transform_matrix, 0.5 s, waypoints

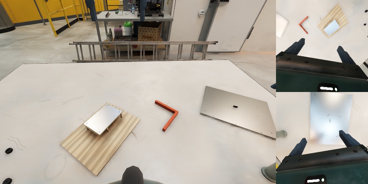R 454 -571 166, 23 30 -93, 95 -26 15, 110. L 483 34 439, 0 0 -100, 0 100 0, 110. Base. Camera 114 -3 500, 76 -3 -65, -3 -100 0
right matrix: 0.193 0.955 0.225 0.454 0.918 -0.257 0.302 -0.571 0.346 0.148 -0.926 0.166; gripper: 0.110
left matrix: -1.000 0.001 0.003 0.483 0.001 1.000 0.000 0.034 -0.003 0.000 -1.000 0.439; gripper: 0.110
base: 0.000 0.000 0.000

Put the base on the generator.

right matrix: 0.430 0.901 0.057 0.520 0.888 -0.433 0.151 -0.538 0.161 -0.014 -0.987 0.101
left matrix: -1.000 0.001 0.003 0.484 0.001 1.000 0.000 0.034 -0.003 0.000 -1.000 0.438
